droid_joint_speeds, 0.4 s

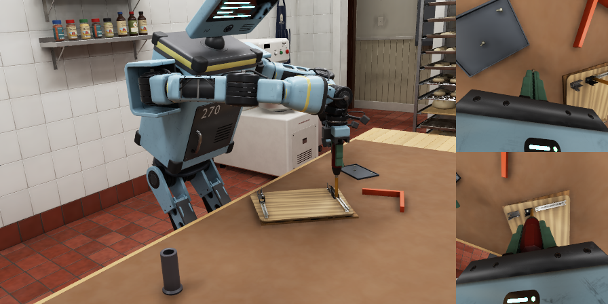R joints 116 -3 -102 61 98 -80 19, 553 54 907, 0 1 -100, 69 -72 0, 30. L joints 90 61 -89 120 54 -64 -92, 465 256 819, 33 -11 -94, 33 -92 23, 2. Torso joints 427. Base. Camera 1174 -1157 1352, -64 71 -29, 75 65 -6

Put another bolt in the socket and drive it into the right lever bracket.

[0.00, 0.00, 0.00, 0.00, 0.00, 0.00, 0.00, 1.00, -0.12, -0.39, -0.10, 0.19, -0.97, 0.00, -0.06, 1.00, 0.000, 0.000, 0.000, 0.000]
